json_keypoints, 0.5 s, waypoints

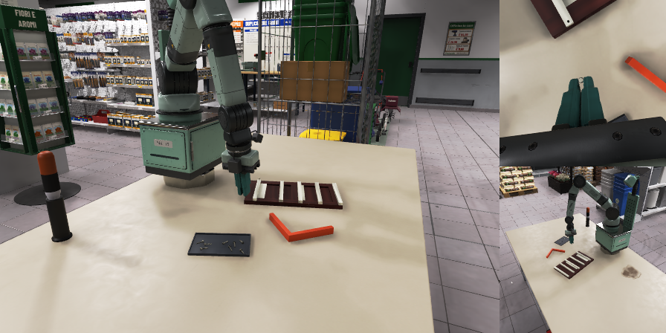R 323 -186 83, 2 17 -99, 100 -2 2, 6. Camera 700 -980 450, -39 86 -32, 91 41 0
{"arm": {"points": [320.2, -206.3, 201.1, 310.2, -186.0, 82.5, 336.1, -186.5, 83.1]}}

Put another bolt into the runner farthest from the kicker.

{"arm": {"points": [310.4, -178.3, 167.9, 309.5, -117.3, 64.1, 329.6, -119.5, 64.6]}}
